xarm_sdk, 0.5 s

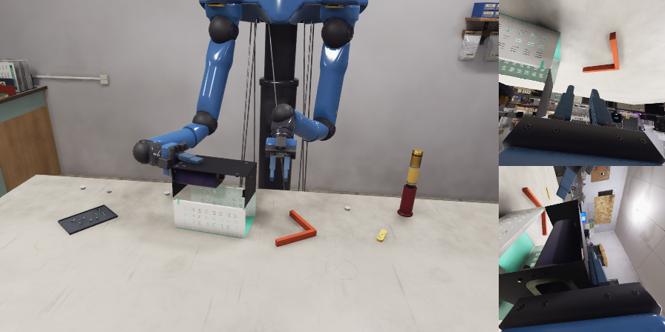R 592 -205 180, 44 90 1, -5 1 100, 27. L 543 34 142, 76 -1 -65, 1 100 0, 30. Base. Camera 1563 54 609, -91 -10 -39, -11 99 1
right.set_servo_cartesian([591.7, -205.0, 180.4, 89.3, 2.7, 153.6])
right.set_gripper_position(243)
left.set_servo_cartesian([542.9, 33.8, 142.4, 179.7, 49.2, 179.1])
left.set_gripper_position(274)
base.move(0.0, 0.0, 0.0)

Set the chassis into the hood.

right.set_servo_cartesian([591.0, -205.6, 173.7, 88.9, 2.5, 153.8])
right.set_gripper_position(3)
left.set_servo_cartesian([542.4, 33.9, 142.8, 179.7, 49.2, 179.0])
base.move(0.0, 0.1, 0.0)
